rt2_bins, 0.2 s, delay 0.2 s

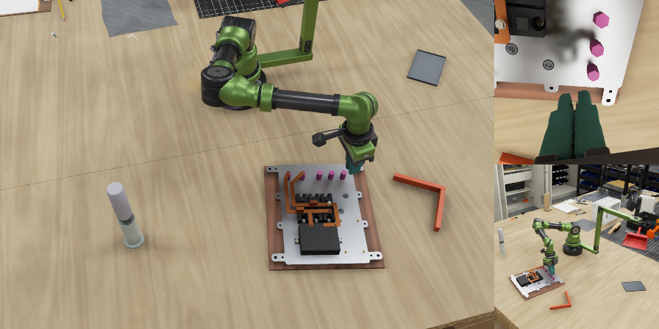R 423 190 95, -1 12 -99, -100 -5 0, 7. Camera 1047 -240 1033, -59 15 -79, 24 97 0

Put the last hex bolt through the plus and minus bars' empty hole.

0 150 104 127 134 128 160 255
